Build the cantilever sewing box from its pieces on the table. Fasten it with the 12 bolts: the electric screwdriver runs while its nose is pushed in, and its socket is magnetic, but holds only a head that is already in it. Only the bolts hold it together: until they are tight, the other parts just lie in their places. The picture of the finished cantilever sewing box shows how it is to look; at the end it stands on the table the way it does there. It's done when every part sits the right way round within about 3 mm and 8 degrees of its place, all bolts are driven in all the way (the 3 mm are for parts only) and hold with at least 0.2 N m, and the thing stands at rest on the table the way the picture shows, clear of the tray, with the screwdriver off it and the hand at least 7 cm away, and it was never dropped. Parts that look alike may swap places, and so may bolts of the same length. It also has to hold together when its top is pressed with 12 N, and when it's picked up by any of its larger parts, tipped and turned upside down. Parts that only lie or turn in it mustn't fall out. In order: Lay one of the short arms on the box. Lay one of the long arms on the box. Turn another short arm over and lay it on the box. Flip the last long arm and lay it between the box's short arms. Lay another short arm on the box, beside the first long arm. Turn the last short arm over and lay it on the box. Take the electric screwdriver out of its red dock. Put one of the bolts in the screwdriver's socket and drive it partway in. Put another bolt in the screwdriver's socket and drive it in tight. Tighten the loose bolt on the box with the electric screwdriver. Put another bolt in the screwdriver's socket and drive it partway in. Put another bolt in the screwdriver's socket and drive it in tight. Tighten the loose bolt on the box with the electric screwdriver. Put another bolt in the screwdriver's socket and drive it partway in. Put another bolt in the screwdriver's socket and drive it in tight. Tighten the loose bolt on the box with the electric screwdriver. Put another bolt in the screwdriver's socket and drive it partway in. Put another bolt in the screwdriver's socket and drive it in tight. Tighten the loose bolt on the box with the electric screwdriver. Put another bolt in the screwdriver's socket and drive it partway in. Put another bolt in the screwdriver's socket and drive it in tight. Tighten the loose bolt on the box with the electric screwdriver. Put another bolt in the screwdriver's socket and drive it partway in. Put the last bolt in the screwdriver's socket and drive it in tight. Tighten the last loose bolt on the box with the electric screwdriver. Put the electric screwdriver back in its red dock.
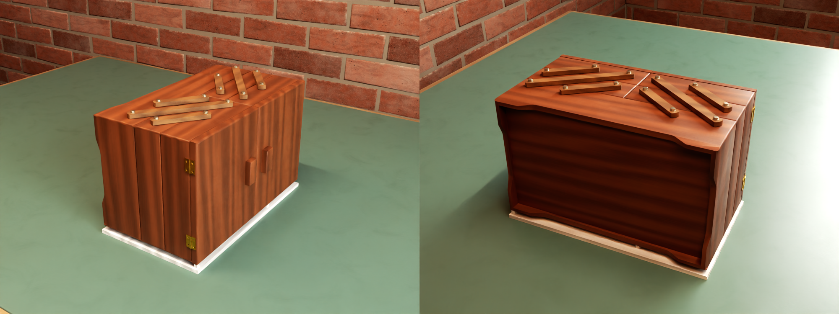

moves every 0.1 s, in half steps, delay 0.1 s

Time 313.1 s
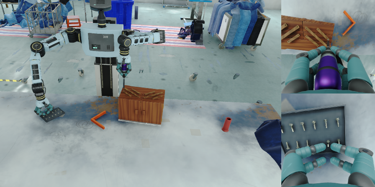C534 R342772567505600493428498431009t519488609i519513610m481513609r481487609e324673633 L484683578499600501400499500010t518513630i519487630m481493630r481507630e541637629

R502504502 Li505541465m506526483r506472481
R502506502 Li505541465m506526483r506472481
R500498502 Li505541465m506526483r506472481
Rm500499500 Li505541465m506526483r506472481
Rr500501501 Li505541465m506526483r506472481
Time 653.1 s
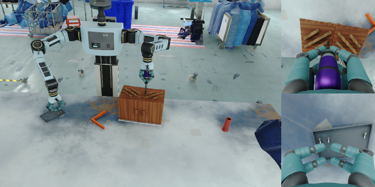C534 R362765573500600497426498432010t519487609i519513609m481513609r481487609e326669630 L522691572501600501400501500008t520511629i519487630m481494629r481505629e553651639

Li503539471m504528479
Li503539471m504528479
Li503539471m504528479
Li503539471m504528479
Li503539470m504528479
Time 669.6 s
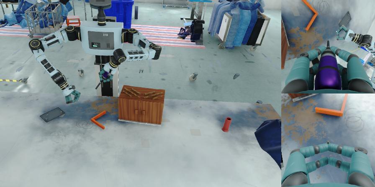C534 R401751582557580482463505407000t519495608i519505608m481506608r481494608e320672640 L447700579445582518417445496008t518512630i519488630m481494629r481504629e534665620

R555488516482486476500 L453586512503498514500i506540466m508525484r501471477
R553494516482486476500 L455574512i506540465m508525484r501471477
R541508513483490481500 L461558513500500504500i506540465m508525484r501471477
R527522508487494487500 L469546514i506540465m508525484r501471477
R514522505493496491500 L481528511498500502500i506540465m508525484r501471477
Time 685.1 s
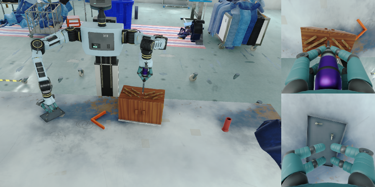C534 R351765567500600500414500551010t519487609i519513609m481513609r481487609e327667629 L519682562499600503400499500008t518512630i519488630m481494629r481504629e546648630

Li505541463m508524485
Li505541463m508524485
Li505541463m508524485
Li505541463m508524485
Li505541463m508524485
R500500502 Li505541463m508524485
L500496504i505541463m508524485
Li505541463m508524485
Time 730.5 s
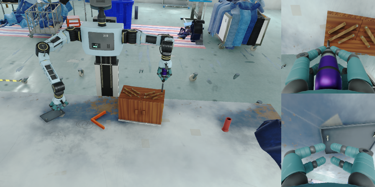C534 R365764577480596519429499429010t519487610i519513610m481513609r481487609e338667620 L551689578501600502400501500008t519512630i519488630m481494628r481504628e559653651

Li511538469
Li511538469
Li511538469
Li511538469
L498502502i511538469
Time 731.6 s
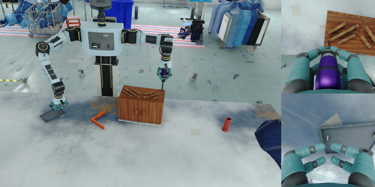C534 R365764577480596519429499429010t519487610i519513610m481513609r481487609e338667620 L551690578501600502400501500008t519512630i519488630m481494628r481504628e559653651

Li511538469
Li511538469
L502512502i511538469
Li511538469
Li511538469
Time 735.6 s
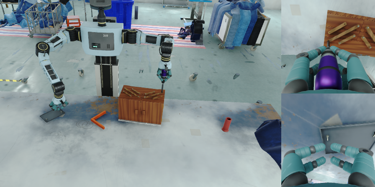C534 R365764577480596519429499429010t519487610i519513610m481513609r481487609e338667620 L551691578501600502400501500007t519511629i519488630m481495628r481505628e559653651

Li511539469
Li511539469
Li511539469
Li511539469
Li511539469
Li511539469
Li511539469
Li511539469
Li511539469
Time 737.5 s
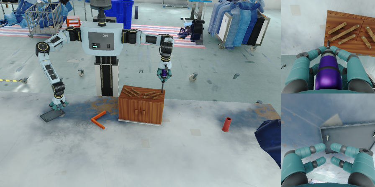C534 R365764577480596519429499429010t519487610i519513610m481513609r481487609e338667620 L551690578501600502400501500008t519512630i519488630m481495628r481505628e559653651

L481432488t497476486i512539469
L455428480i512539469
L424450468i512539469
L401476458i512538469
L392490449i512538469
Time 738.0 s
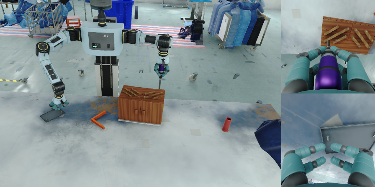C534 R365764577480596519429499429010t519487610i519513610m481513609r481487609e338667620 L541680573501600502400501500008t519512630i519488630m481495628r481505628e554650642

L394496449500498500500i512538469
L401500454i512538469
L420508466i512538469
L445518480i512538469
L471522492i512538469
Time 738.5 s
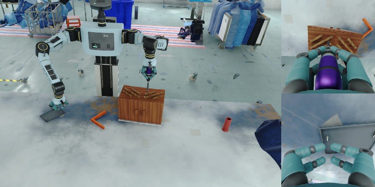C534 R365764577480596519429499429010t519487610i519513610m481513609r481487609e338667620 L522681564501600503400501499008t519512630i519488630m481495628r481505628e546650630

L488516499i512538469
Li512538469
Li512538469
Li512538469
Li512538469
Li512538469
Li512538469
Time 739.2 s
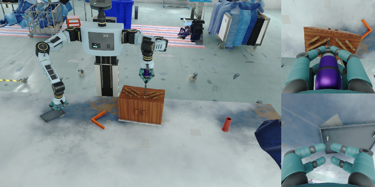C534 R365764577480596519429499429010t519487610i519513610m481513609r481487609e338667620 L521683563501600503400501499008t519512630i519488630m481495628r481505628e546651630

Li512538469
L498496504i512538469
Li512538469
Li512538469
Li512538469
Li512538469
Li512538469
Li512538469
Li512538469
Li512538469
Li512538469
Li512538469
Li512538469
Li512538469
Li512538469
Li512538469
Li512538469
L498498502i512538469
L498508500i512538469
L498518496i512538469
L498522496i512538469
L500520498i512538469
Li512538469
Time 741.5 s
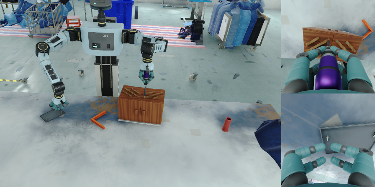C534 R365764577480596519429499429010t519487610i519513610m481513609r481487609e338667620 L521687562501600503400501499008t519512630i519488630m481495628r481505628e546652630

Li512538469
Li512538469
Li512538469
Li512538469
Li512538469
Li512538469
Li512538469
Li512538469
Li512538469
Li512538469
Li512538469
L498498502i512538469
L498500502i512538469
Li512538469
L498502502i513538469
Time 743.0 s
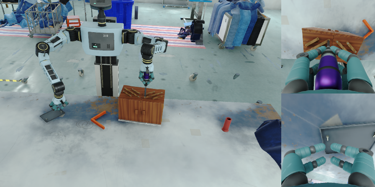C534 R365764577480596519429499429010t519487610i519513610m481513609r481487609e338667620 L521688562501600503400501499008t519512630i519488630m481495628r481505628e546652630

L498502502t497476485i513538469
L498504502i513538469
L498504502i513538469
L500496504i513538469
L500496504i512539468r501472480
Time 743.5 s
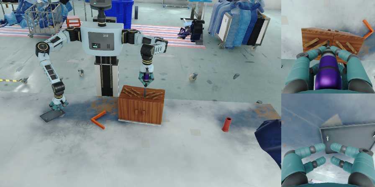C534 R365764577480596519429499429010t519487610i519513610m481513609r481487609e338667620 L521689562501600503400501499008t519512630i519488630m481495628r481505628e546653630

Li513538469r500470476
Li512539468r501472480
Li512539468r501472480
Li512539468r501472480
Li512539468r501472480
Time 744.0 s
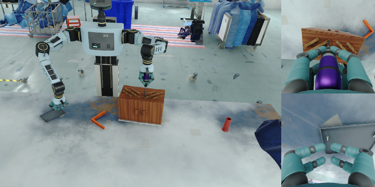C534 R365764577480596519429499429010t519487610i519513610m481513609r481487609e338667620 L521689562501600503400501499008t519512630i519488630m481495628r481505628e546653630

Li512539468r501472480
Li512539468r501472480
Li512539468r501472480
Li512539468r501472480
Li512539468r501472480
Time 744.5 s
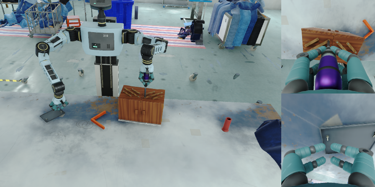C534 R365764577480596519429499429010t519487610i519513610m481513609r481487609e338667620 L521689562501600503400501499008t519512630i519488630m481495628r481505628e546653630

L498498502i512539468r501472480
L498500502i512539468r501472480
L498502504i512539468r501472480
L500504504i512539468r501472480
L500508504i512539468r501472480
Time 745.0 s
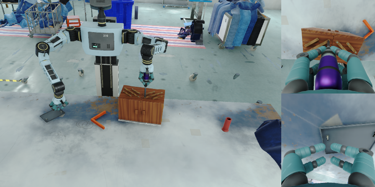C534 R365764577480596519429499429010t519487610i519513610m481513609r481487609e338667620 L520689562501600502400501499008t519512630i519488630m481495628r481505628e546653630

L500510502i512539468r501472480
L500510502i512539468r501472480
L500512502i512539468r501472480
Li512539468r501472480
L498510502i512539468r501472480
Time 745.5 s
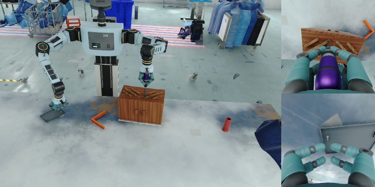C534 R365764577480596519429499429010t519487610i519513610m481513609r481487609e338667620 L520690562501600502400501499008t519512630i519488630m481495628r481505628e546653630

L498510500i512539468r501472480
Li512539468r501472480
L500510500i512539468r501472480
Li512539468r501472480
Li512539468r501472480
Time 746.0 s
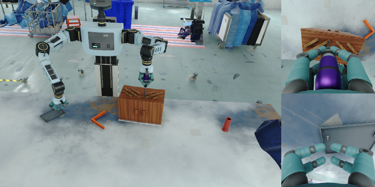C534 R365764577480596519429499429010t519487610i519513610m481513609r481487609e338667620 L520690562501600502400501499008t519512630i519488630m481495628r481505628e546653630

L500512502i512539468r501472480
Li512539468r501472480
Li512539468r501472480
Li512539468r501472480
Li512539468r501472480
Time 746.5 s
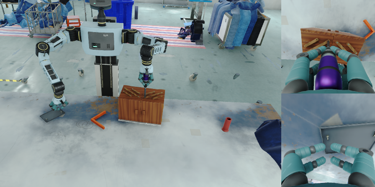C534 R365764577480596519429499429010t519487610i519513610m481513609r481487609e338668620 L520691562501600502400501499008t519512630i519488630m481495628r481505628e546653630

Li512539468r501472480
Li512539468r501472480
Li512539468r501472480
Li512539468r501472480
Li512539468r501472480
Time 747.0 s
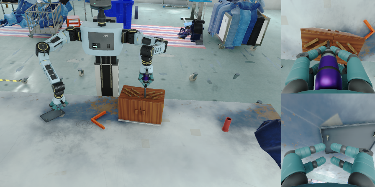C534 R365764577480596519429499429010t519487610i519513610m481513609r481487609e338667620 L520691562501600502400501499008t519512630i519488630m481495628r481505628e546653630

Li512539468r501472480
Li512539468r501472480
Li512539468r501472480
Lt497475484i512539468r501472479
Li512539468r501472479
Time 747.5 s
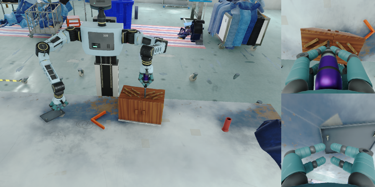C534 R365764577480596519429499429010t519487610i519513610m481513609r481487609e338667620 L520691562501600502400501499008t519512630i519488630m481495628r481505628e546653630

Li512539468r501472479
Li512539468r501472479
Li512539468r501472479
Li512539468r501472479
Li512539467m500527480r501471478
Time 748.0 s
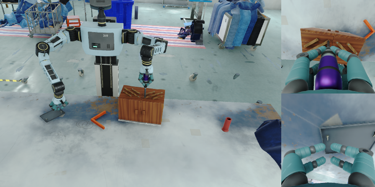C534 R365764577480596519429499429010t519487610i519513610m481513609r481487609e338667620 L520691562501600502400501499007t519511629i519488630m481495628r481505628e546653630

Li512539467m500526481r501470478
Li512539467r501471478
Li512539467m500527480r501471479
Li512539467r501471479
Li512539467r501471479
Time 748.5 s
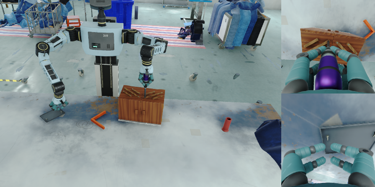C534 R365764577480596519429499429010t519487610i519513610m481513609r481487609e338667620 L520691562501600502400501499008t519512630i519488630m481495628r481505628e546654630

Li512539467r501471479
Li512539467r501471479
Li512539467r501471479
L500502502i512539467r501471479
L500492502i512539467r501471479
L500482502i512539467r501471479
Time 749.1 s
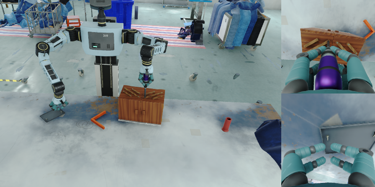C534 R365764577480596519429499429010t519487610i519513610m481513609r481487609e338667620 L520691562501600502400501499008t519512630i519488630m481495628r481505628e546653630

L500472504i512539467r501471479
L500462506i512539467r501471479
L499452510i512539468r501471479
L499464512i512539468r501471479
L499478508i512539468r501471479
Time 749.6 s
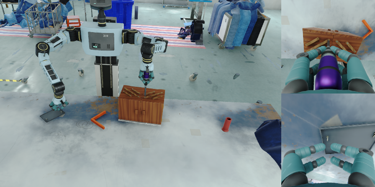C534 R365764577480596519429499429010t519487610i519513610m481513609r481487609e338667620 L521685562501600502400501499008t519512630i519488630m481495628r481505628e546651630

Li512539468r501471479
Li512539468r501471479
Li512539468r501471479
Li512539468r501471479
Li512539468r501471479
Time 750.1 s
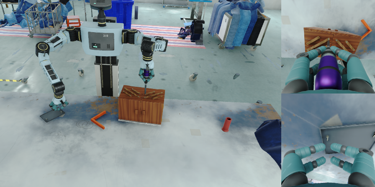C534 R365764577480596519429499429010t519487610i519513610m481513609r481487609e338667620 L521683563501600503400501499008t519512630i519488630m481495628r481505628e546651630

Li512539468r501471479
Li512539468r501471479
Li512539468r501471479
Li512539468r501471479
Li512539468r501471479
Li512539468r501471479
Li512539468r501471479
Li512539468r501471479
Li512539468r501471479
Li512539468r501471479
Li512539468r501471479
Li512539468r501471479
Li512539468r501471479
Li512539468r501471479
Li512539468r501471479
Li512539468r501471479
Li512539468r501471479
Li512539468r501471479
Li512539468r501471479
Li512539468r501471479
Li512539468r501471479
Li512539468m501527481r501471479
Li512539468r501471479
Li512539468r501471479
Li512539468r501471479
Li512539468r501471479
Li512539468r501471479
Li512539468r501471479
Li512539468r501471479
Li512539468r501471479
Li512539468r501471479
Li512539468r501471479
Li512539468r501471479
Li512539468r501471479
Li512539468r501471479
Li512539468r501471479
Li512539468r501471479
Li512539468r501471479
Li512539468r501471479
Li512539468r501471479
Li512539468r501471479
Li512539468r501471479
Li512539468r501471479
Li512539468r501471479
Li512539468r501471479
Li512539468r501471479
Li512539468r501471479
Li512539468r501471479
Li512539468r501471479
Li512539468r501471479
Li512539468r501471479
Li512539468r501471479
Li512539468r501471479
Li512539468r501471479
Li512539468r501471479
Li512539468r501471479
Li512539468r501471479
Li512539468r501471479
Li512539468r501471479
Li512539468r501471479
Li512539468r501471479
Li512539468r501471479
Li512539468r501471479
Li512539468r501471479
Li512539468r501471479
Li512539468r502471479
Li512539468r502471479
Li512539468r502471479
Li512539468r502471479
Li512539468r502471479
Li512539468r502471479
Li512539468r502471479
Li512539468r502471479
Li512539468r502471479
Li512539468r502471479
Li512539468r502471479
Li512539468r502471479
Li512539468r502471479
Li512539468r502471479
Li512539468r502471479
Rr500501500 Li512539468r502471479
R498502502496500496500 Li512539468r502471479
R498508502491500491500t500501500m500499500 Li512539468r502471479
R498510504485500487500 Li512539468r502471479
R500512504483500485500i500499500 Li512539468r502471479
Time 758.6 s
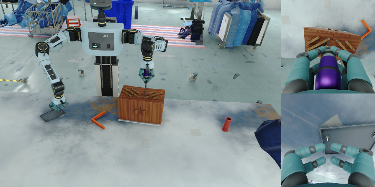C534 R365765577482597516429499429009t519487609i519513610m481513609r481487609e336667621 L521683562501600503400501499008t519512630i519488630m481495628r481505628e546651630

R498512504483500485500 Li512539468m501527481r502471479
R498512504483500485500r500501500 Li512539468m501527481r502471479
R498512504483500483500 Li512539468m501527481r502471479
R498512504483500483500 Li512539468r502471479
R498512504485500485500 Li512539468r502471479
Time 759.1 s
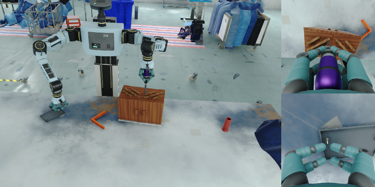C534 R365768577494600504429498430008t519488609i519512610m481512609r481488609e329668627 L521683562501600503400501499008t519512630i519488630m481495628r481505628e546651630

R498512504489500489500 Li512539468r502471479
R500512502493500493500 Li512539468r502471479
R500510502 Li512539468m501527481r502471479
R500508500 Li512539468m501527481r502471479
R500508502 Li512539468m501527481r502471479
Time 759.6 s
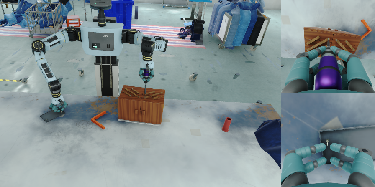C534 R365770577500600498429498430008t519488609i519512609m481512609r481488609e328669629 L521683562501600503400501499008t519512630i519488630m481495628r481505628e546651630

Li512539468m501527481r502471479
R498506504 Li512539468m501527481r502471479
R500498502r500499501 Li512539468m501527481r502471479
R498498502 Li512539468m501527481r502471479
Rr500498502 Li512539468m501527481r502471479
Li512539468m501527481r502471479
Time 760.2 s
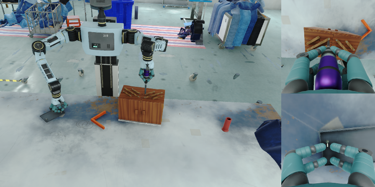C534 R365771577500600498429498430008t519488609i519512609m481512609r481489608e328669629 L521683562501600503400501499008t519512630i519488630m481495628r481505628e546651630

Rr500498502 Li512539468m501527481r502471479
Li512539468m501527481r502471479
Li512539468m501527481r502471479
Li512539468m501527481r502471479
R500506504r500498502 Li512539468m501527481r502471479
R500512504t500504500i500496500m500496500r500502502 Li512539468m501527481r502471479
R500514504t500505500i500495500m500495500r500504501 Li512539468m501527481r502471479
R498512502t500505500i500495500m500495500 Li512539468m501527481r502471479
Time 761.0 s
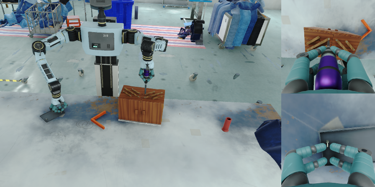C534 R365771577500600498429498430002t519491609i519509610m481509609r481492607e328670628 L521683563501600503400501499008t519512630i519488630m481495628r481505628e546651630

Rt500505500i500495500m500495500r500503502 Li512539468m501527481r502471479
Rt500501500i500498499m500499500r500499502 Li512539468m501527481r502471479
Rt500502498i500496497m500496498r500502499 Li512539468m501527481r502471479
Li512539468m501527481r502471479
Rt500502499r500503500 Li512539468m501527481r502471479
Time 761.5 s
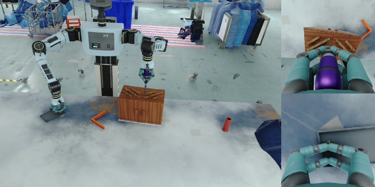C534 R365772577499600498429498430000t519495608i519505608m481507607r481495607e328670628 L521683563501600503400501499008t519512630i519488630m481495628r481505628e546651629

Rt500502499r500503500 Li512539468m501527481r502471479
Ri500497499m500495499 Li512539468m501527481r502471479
R500504502t500503498i500496498m500495498r500504499 Li512539468m501527481r502471479
R500502502 Li512539468m501527481r502471479
Rr500504498 Li512539468m501527481r502471479
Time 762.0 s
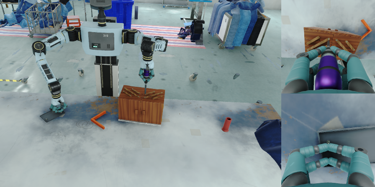C534 R365772577499600498429498430000t519495608i519505608m481506608r481495607e328670628 L521683563501600503400501499008t519512630i519488630m481495628r481505628e546651629

R500500502 Li512539468m501527481r502471479
R500498502 Li512539468m501527481r502471479
Rm500494497 Li512539468m501527481r502471479
R500496504 Li512539468m501527481r502471479
Li512539468m501527481r502471479
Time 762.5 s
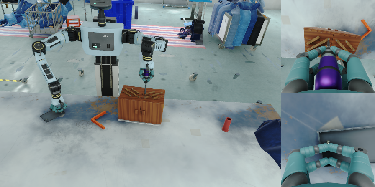C534 R365772577500600498429498430000t519495608i519505608m481506608r481495607e328670629 L521683562501600503400501499008t519512630i519488630m481495628r481505628e546651629

R500496502i500495497 Li512539468m501527481r502471479
R500496502 Li512539468m501527481r502471479
R500494502 Li512539468m501527481r502471479
Li512539468m501527481r502471479
R500496502 Li512539468m501527481r502471479
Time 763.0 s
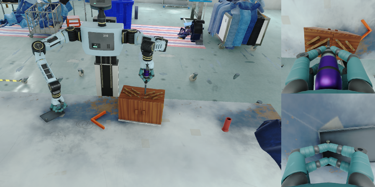C534 R365771577500600497429498430000t519495608i519505608m481506609r481495608e328669629 L521683562501600503400501499008t519512630i519488630m481495628r481505628e546651630

R500494502 Li512539468m501527481r502471479
R500492502 Li512539468m501527481r502471479
R500488504 Li512539468m501527481r502471479
R500484504 Li512539468m501527481r502471479
R500480502 Li512539468m501527481r502471479
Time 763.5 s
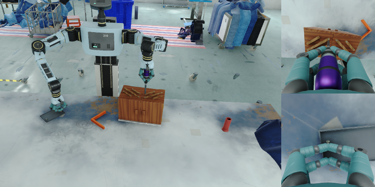C534 R365769577500600497429498430000t519495608i519505608m481506609r481495608e327668629 L521683562501600503400501499008t519512630i519488630m481495628r481505628e546651630

R500476502 Li512539468m501527481r502471479
R500482502 Li512539468m501527481r502471479
Li512539468m501527481r502471479
Li512539467m501527480r502471479
Li512539467m501527480r502471479
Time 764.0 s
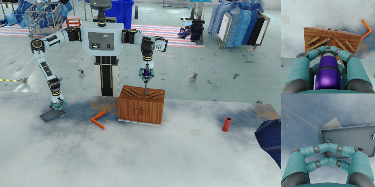C534 R365766577500600498429498430000t519495608i519505608m481506609r481495608e326667630 L521683562501600503400501499008t519512630i519488630m481495628r481505628e546651630

Li512539468m501527481r502471479
R500498502 Li512539468m501527481r502471479
Li512539468m501527481r502471479
Li512539467m501527480r502471479
Li512539467m501527480r502471479
Li512539467m501527480r502471479
Li512539468m501527481r502471479
Li512539468m501527481r502471479
Li512539467m501527480r502471479
Li512539467m501527480r502471479
R502488502500498498500 L488496505500502502500i512539467m501527480r502471479
R506474502498496494500 L467496509502502506500i512539468m501527481r502471479
R518464503497492488500 L441494515503504512500i512539468m501527481r502471479
R531466509493488481500 L416492523505506516500i512539467m501527480r502471479
R541472511492484477500 L397492528504508520500i512539467m501527480r502471479
